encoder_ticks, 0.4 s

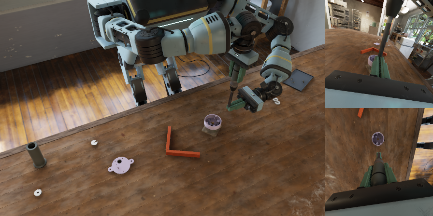R joints 132 -3 -84 71 100 -99 -24, 495 84 1023, 0 1 -100, -98 -17 0, 30. L joints 93 49 -94 91 1 47 -120, 496 94 856, 0 -100 -4, -100 0 0, 2. Torso joints 372. Base. Camera 1136 -537 1727, -62 31 -72, 44 90 1
3549,2012,1096,2860,3186,927,1775,30,3111,2609,973,3088,2061,2582,678,2,372,0,0,2048

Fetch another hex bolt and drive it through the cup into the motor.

3546,2013,1093,2862,3185,929,1776,0,3110,2610,975,3089,2065,2584,679,14,373,0,0,2048
